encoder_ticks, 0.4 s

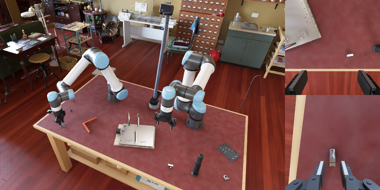R joints -32 23 107 129 90 -136, 609 -608 66, 0 0 -100, -97 -24 0, 29. L joints 4 -6 101 95 90 4, 498 260 314, 2 0 -100, 0 100 0, 85. Camera 1371 488 1252, -72 -33 -61, -42 91 2
1682,2305,3264,3518,3071,501,29,2089,1981,3192,3125,3072,2089,85

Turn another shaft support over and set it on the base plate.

1684,2326,3278,3556,3075,503,29,2089,1981,3192,3125,3072,2089,85
